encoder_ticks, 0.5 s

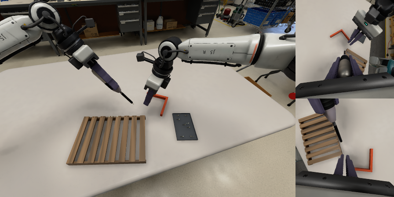R joints 98 16 -106 80 -72 63 -8, 507 12 119, 0 28 -96, 92 -37 -11, 10. L joints 85 47 -74 90 -72 83 -4, 506 150 219, 0 -48 -88, -73 -60 33, 36. Torso joints 330. Base. Head 1 48. Camera 149 2 537, 67 2 -74, 2 -100 0
3158,2234,840,2964,1228,2768,1959,10,3021,2585,1205,3073,1228,2990,2005,36,330,0,0,2048,2063,2595

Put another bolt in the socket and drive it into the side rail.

3209,2275,752,3037,1244,2738,2413,10,3122,2504,1098,3103,1157,3079,2451,26,329,0,0,2048,2063,2595
